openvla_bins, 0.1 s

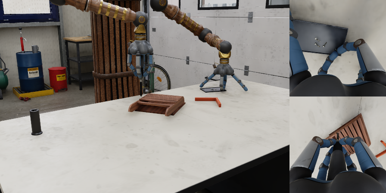R -22 -123 1630, 1 96 28, 98 5 -19, 22, tips 0 -21 178, 21 -1 178, 0 21 178, -21 0 179. L 519 -43 2015, 2 96 27, 40 -25 88, 4, tips 0 12 160, 146 0 158, 0 -12 161, -146 0 158. Base. Camera 1266, -2 -96 -27

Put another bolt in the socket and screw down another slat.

128 128 129 128 128 128 10 128 128 128 128 128 128 128 128 128 128 128 128 128 128 128 128 128 128 14 128 128 128 128 128 128 128 128 128 128 128 128 128 128 128
